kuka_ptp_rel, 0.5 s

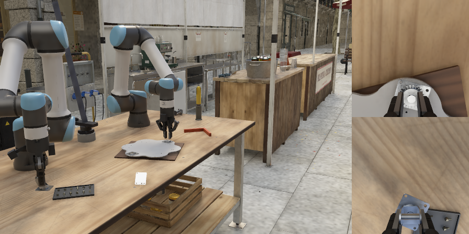R joints -50 2 128 130 90 79, 428 -654 97, 1 0 -100, -78 63 -1, 21. L joints 19 12 124 136 90 114, 454 145 59, 0 0 -100, 100 9 0, 19. Camera 1423 -1412 576, -49 84 -23, 86 50 -2

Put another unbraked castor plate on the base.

R: PTP_REL {A1 9.15, A2 -10.10, A3 8.48, A4 -1.91, A5 0.15, A6 -35.81}
R: GRIP(14.3)
L: PTP_REL {A1 -10.59, A2 -10.85, A3 9.51, A4 -1.95, A5 -1.86, A6 -13.48}
L: GRIP(58.6)
